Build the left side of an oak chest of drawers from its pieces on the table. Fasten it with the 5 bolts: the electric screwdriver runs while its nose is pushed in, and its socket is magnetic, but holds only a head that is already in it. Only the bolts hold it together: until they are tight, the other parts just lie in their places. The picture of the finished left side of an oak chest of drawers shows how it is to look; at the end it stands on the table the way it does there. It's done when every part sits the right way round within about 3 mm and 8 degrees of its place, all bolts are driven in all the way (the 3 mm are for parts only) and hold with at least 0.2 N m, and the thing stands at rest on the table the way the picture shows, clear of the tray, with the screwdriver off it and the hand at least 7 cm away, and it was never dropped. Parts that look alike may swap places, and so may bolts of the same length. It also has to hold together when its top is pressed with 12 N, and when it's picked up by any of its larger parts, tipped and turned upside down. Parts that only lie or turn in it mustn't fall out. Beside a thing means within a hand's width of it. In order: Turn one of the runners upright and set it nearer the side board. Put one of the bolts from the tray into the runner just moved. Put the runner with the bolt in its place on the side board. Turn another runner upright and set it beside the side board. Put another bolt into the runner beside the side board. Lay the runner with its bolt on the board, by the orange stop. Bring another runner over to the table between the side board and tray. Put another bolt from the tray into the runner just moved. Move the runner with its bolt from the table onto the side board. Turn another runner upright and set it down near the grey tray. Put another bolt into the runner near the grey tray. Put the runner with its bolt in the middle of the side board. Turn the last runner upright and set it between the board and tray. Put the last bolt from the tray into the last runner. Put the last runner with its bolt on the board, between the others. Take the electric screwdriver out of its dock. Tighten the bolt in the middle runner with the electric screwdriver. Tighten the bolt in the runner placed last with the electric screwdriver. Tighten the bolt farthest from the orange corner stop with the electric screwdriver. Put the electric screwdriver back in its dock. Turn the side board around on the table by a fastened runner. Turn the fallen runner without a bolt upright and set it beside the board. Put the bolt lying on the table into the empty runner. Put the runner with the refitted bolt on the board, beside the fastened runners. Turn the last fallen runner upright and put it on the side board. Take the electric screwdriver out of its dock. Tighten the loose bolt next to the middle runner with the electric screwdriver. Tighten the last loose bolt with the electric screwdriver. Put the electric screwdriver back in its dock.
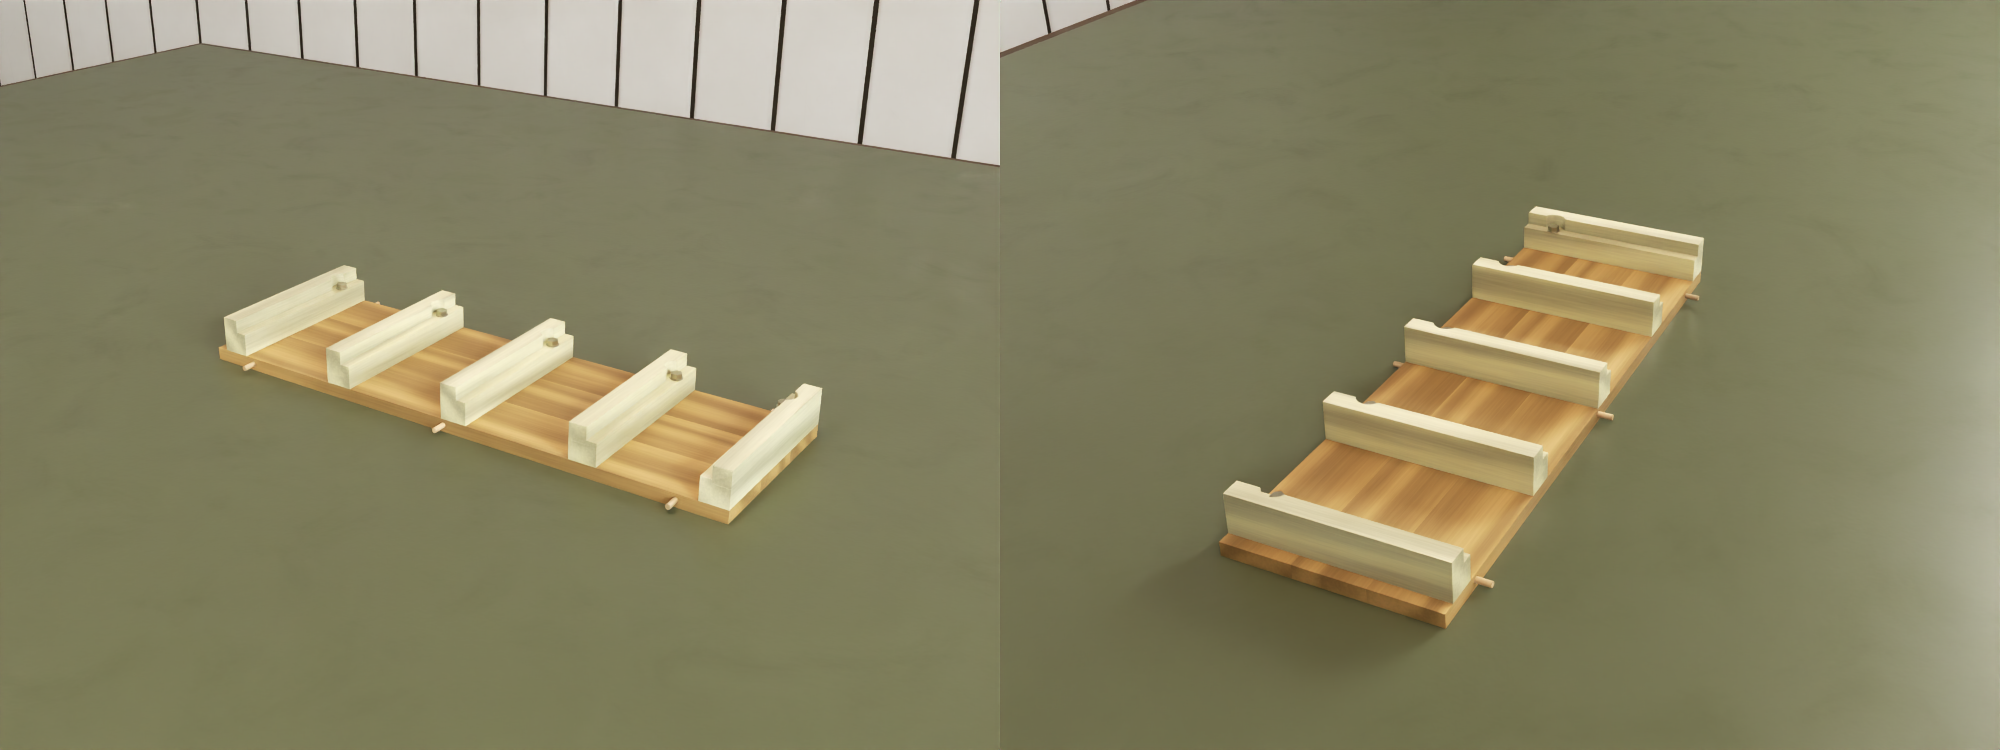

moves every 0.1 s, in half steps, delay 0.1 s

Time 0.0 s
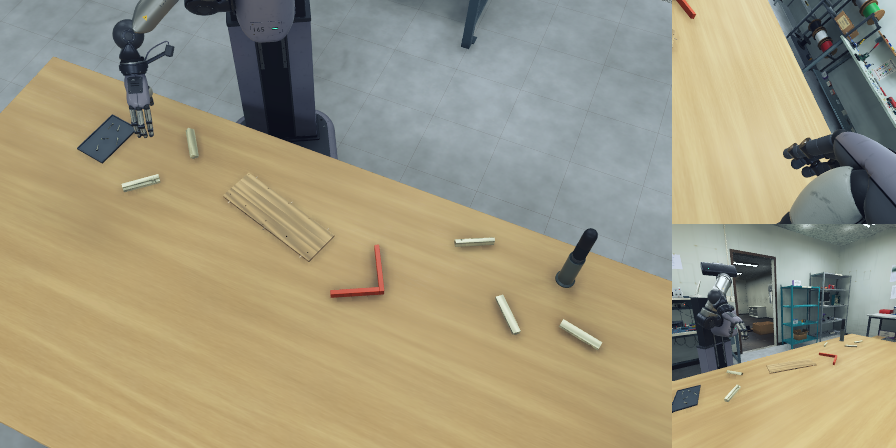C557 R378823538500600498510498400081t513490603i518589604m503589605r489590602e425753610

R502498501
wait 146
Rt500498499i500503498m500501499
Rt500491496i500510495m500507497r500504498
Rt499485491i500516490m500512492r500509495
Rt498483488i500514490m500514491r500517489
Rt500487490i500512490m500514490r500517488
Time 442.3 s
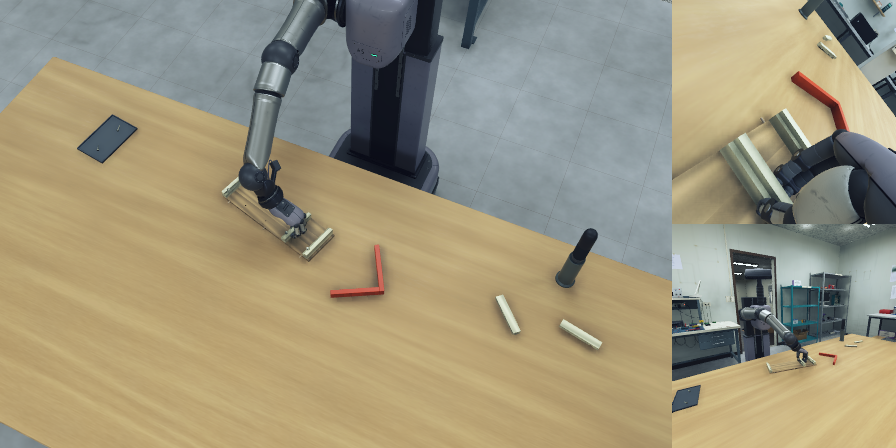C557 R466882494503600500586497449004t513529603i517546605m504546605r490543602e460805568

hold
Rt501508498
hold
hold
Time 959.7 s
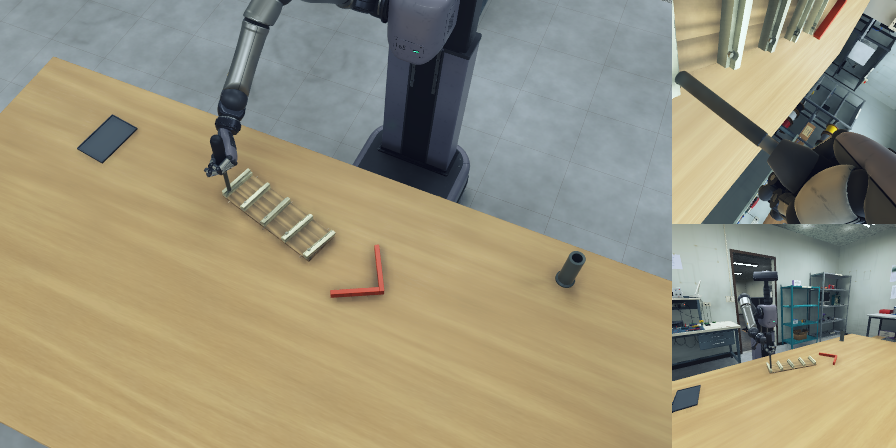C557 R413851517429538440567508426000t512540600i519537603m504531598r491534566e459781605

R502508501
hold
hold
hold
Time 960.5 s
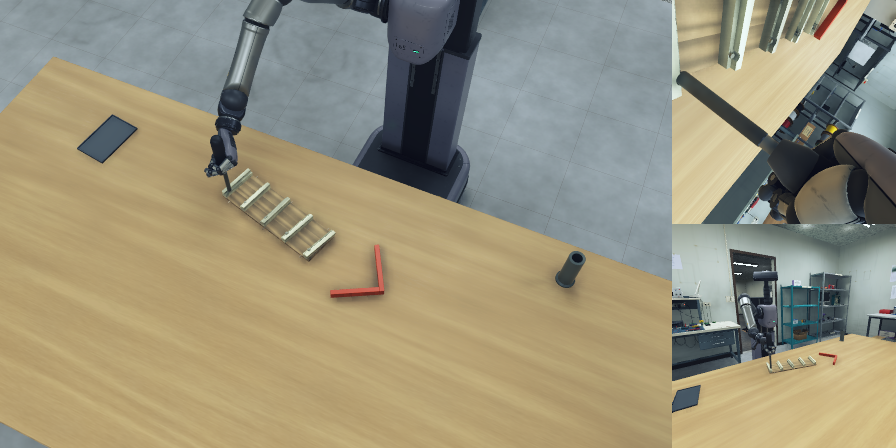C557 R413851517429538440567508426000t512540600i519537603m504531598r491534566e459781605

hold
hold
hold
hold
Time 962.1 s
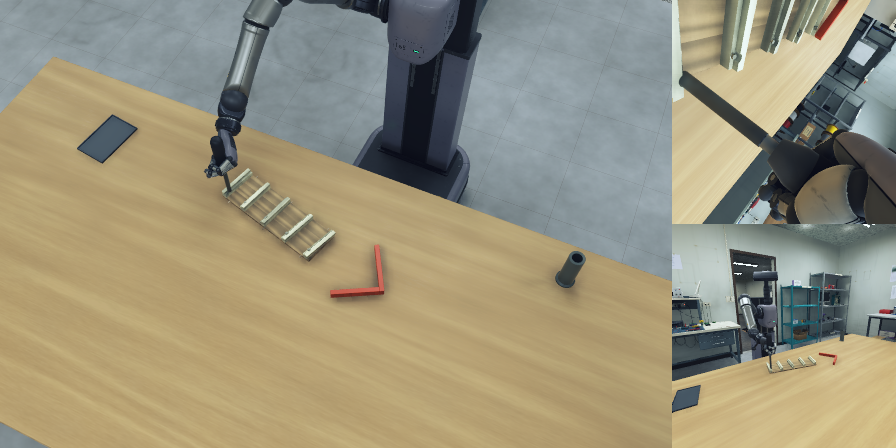C557 R413852517429538441567508426000t512540600i519537603m504531598r491534566e459782604

hold
R500510500
hold
hold
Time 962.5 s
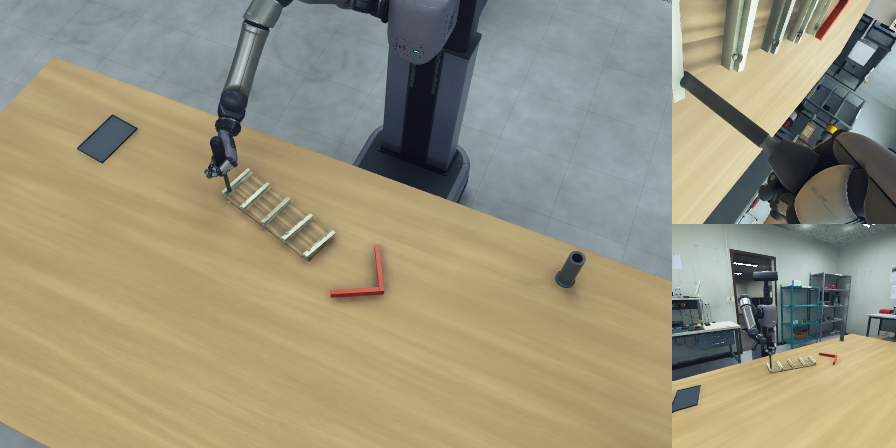C557 R412853517429538441567508426000t512540600i519537603m504531598r491534566e458782604

hold
hold
hold
hold
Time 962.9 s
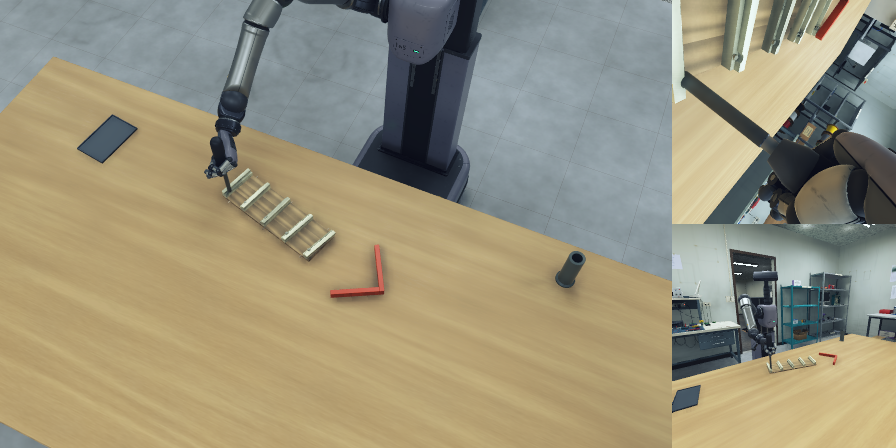C557 R412853517429539441567508426000t512540600i519537603m504531598r491534566e458782604

hold
hold
hold
hold
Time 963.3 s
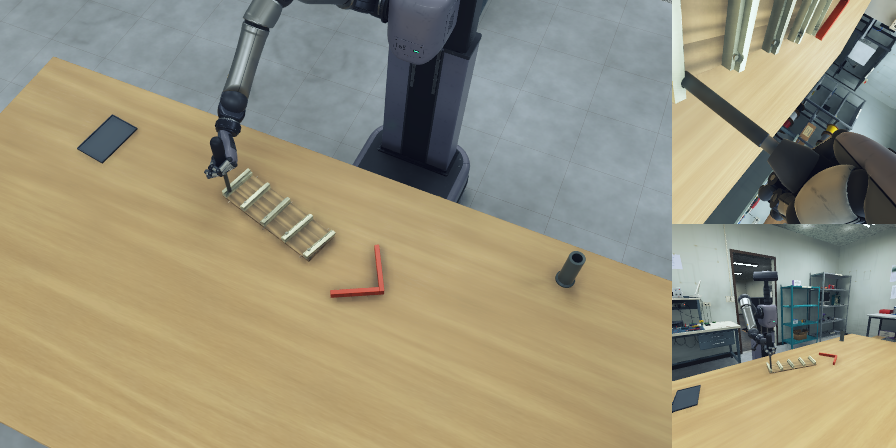C557 R412853517429538440567508426000t511540600i519537603m504531598r491534566e458782604

hold
R500506503
R503500502
R503494502502500501500
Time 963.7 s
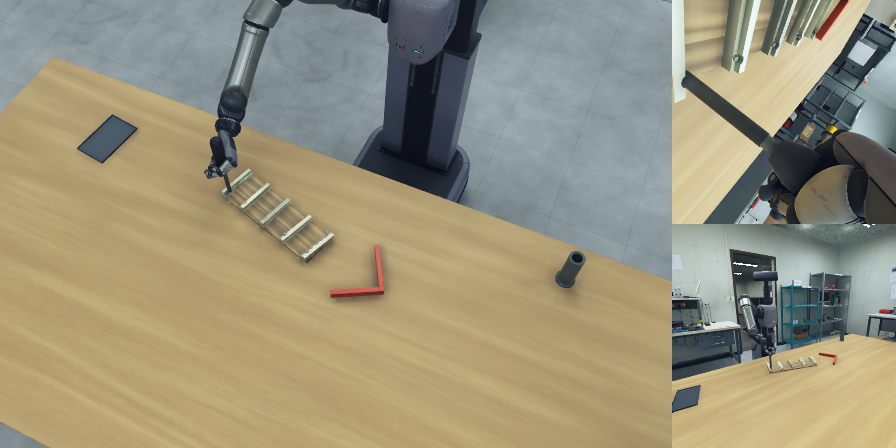C557 R412853517429538440567508426000t512540600i519537603m504531598r491534565e458782604

R506496492512500504500
R507502480524500505500
R510508467535500506500e520502470
R511512458542500507500
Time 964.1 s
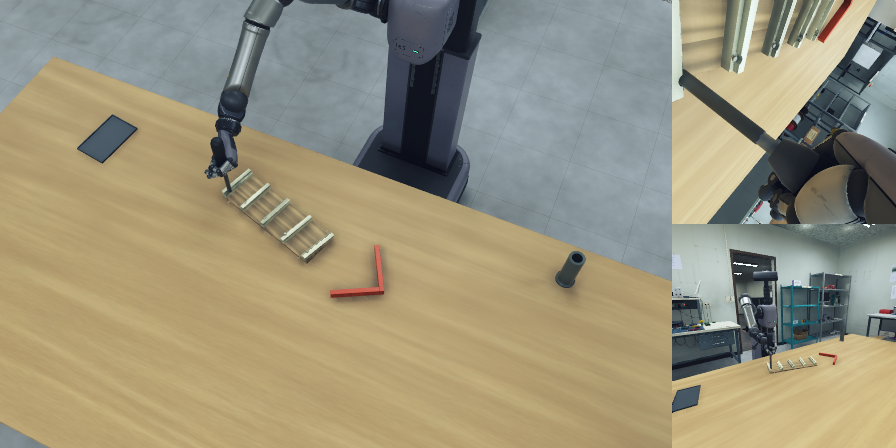C557 R413853514429543444567516427000t512540600i519537603m504531598r491534565e461781602

R510514457546500509500
R508516459546502509500
R508516463543502510500
R508514469538502509500
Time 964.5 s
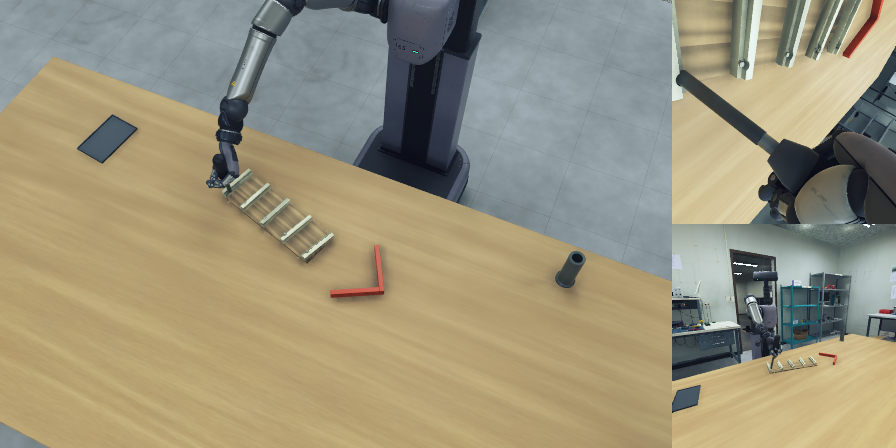C557 R414855508427551454566534433000t512541600i519537603m504531598r491534565e471783589

R508510479
R506504489515502504500
R504496495
R504490498
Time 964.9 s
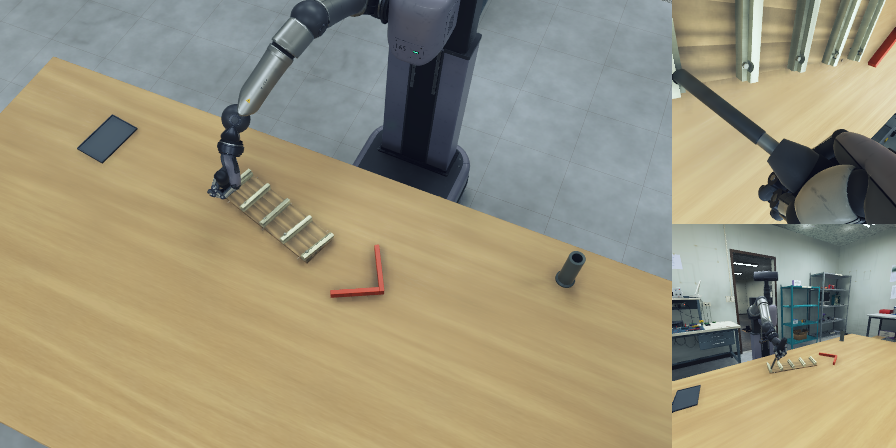C557 R415857504425555462564545438000t512541600i519537603m504531598r491534565e479787581

R505482494500500500500
R506474492
R507466488
R507466488
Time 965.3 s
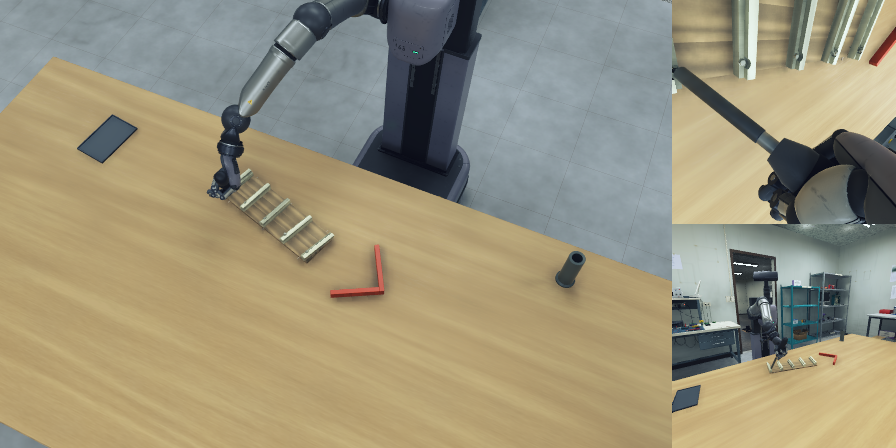C557 R415855503425555462564546438000t512541600i519537603m504531598r491534565e481787581

R504474491
R504484495
hold
hold
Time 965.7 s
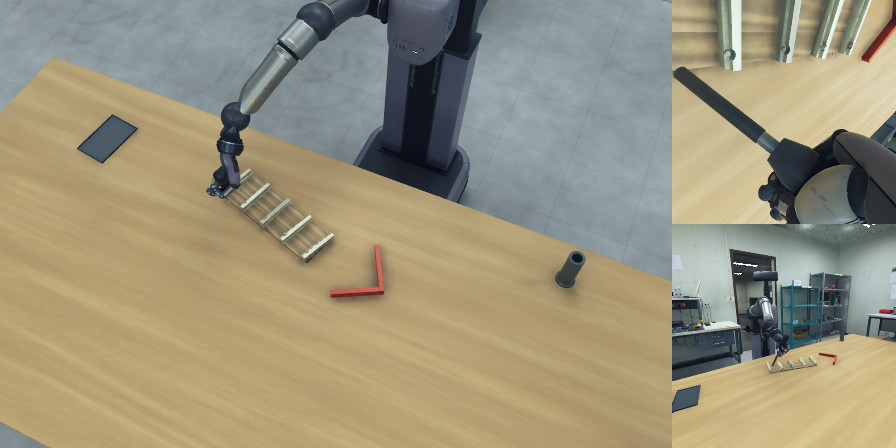C557 R415852502425555462564546438000t512541600i519537603m504531598r491534565e482787580

hold
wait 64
R506494502
R513484502498494499500
R523470502496488499500
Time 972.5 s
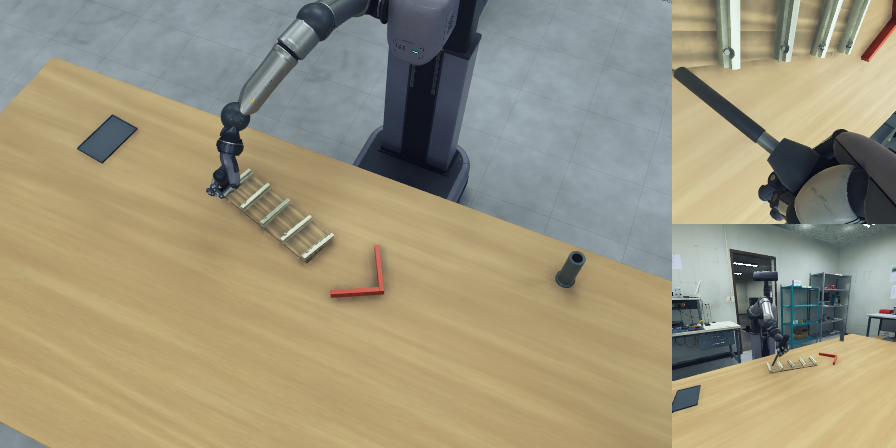C557 R416851501426555461565545439000t512541600i519537603m504531598r491534565e482786580

R542460504492480497500
R565454504490474497500
R586450505488470496500e495430546
R604448505488466496500
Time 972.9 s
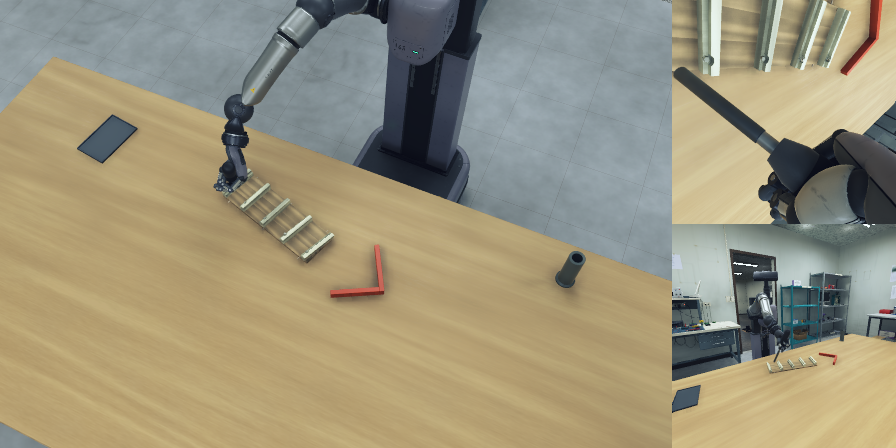C557 R426844501433553448574541446000t512541600i519537603m504531598r491534565e482777586

R616448505486462495500
R626448505488460493500
R631450505486460492500
R634452505487462490500
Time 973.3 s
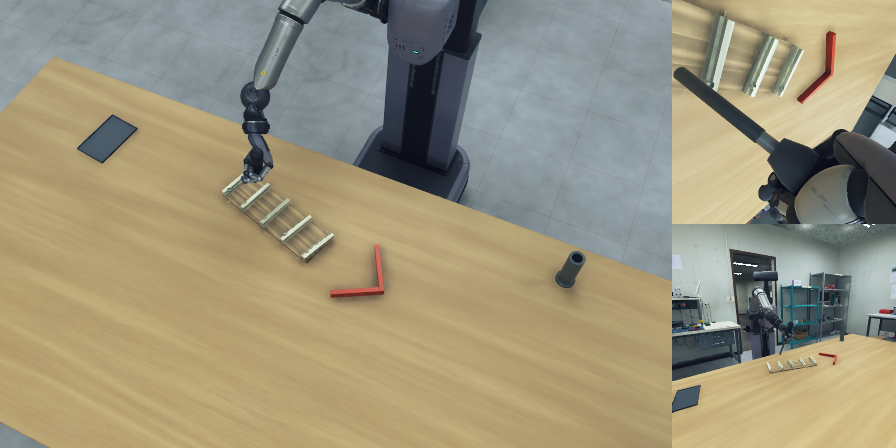C557 R444837501445550433584536459000t512541600i519537603m504531598r491534565e482767594

R634456505487462490500
R633458502487462490500e505468534
R635460503490460490500
R636462502490460490500
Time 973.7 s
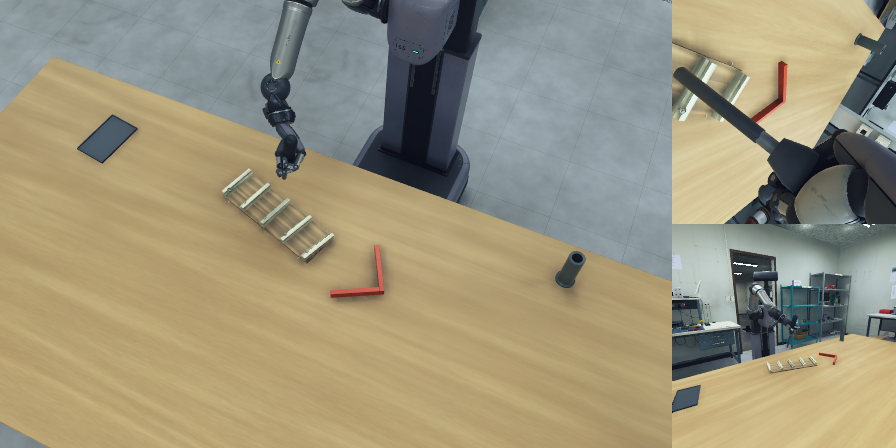C557 R466830501463547420592529475000t512541600i519537603m504531598r491534565e483761600

R636464502491462488500
R638464503491462488500e510488510
R636464502492462487500
R633468502492460487500
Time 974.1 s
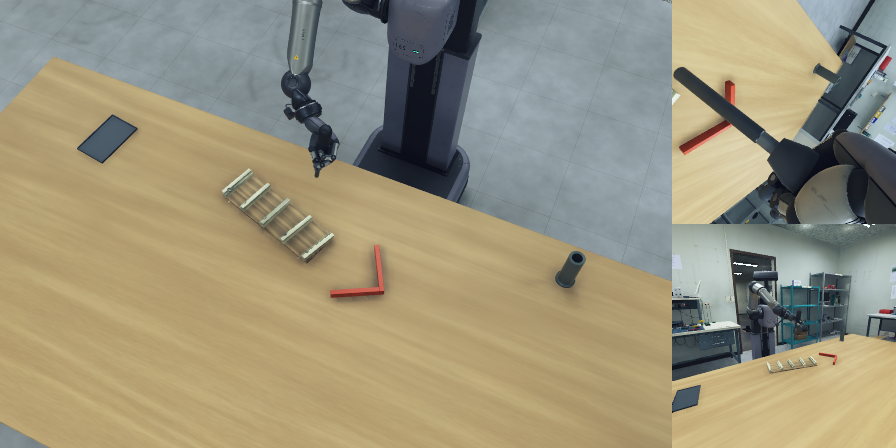C557 R489824501484544412597523494000t512541600i519537603m504531598r491534565e485758602

R629472501492460487500
R624476501492462487500
R613480502492464487500
R603484502495466486500
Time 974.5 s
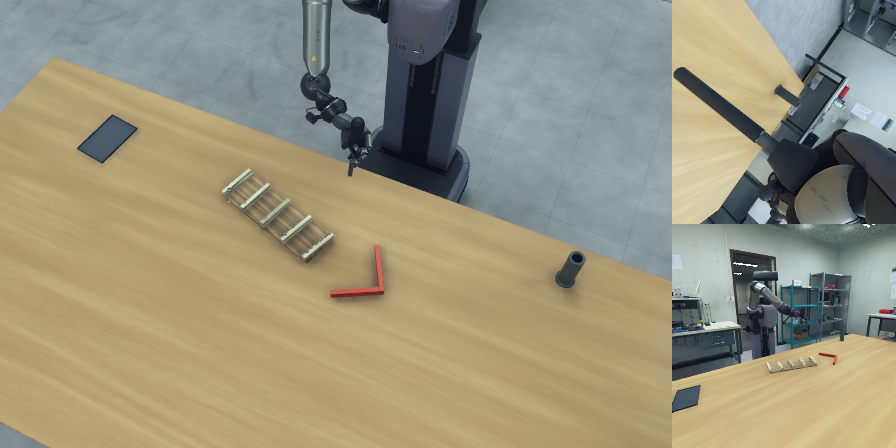C557 R510820501507540409598516514000t512541600i519537603m504531598r491534565e487758601

R589490501497468488500
R576496502497470490500
R557502500497476490500
R539506502498480493500
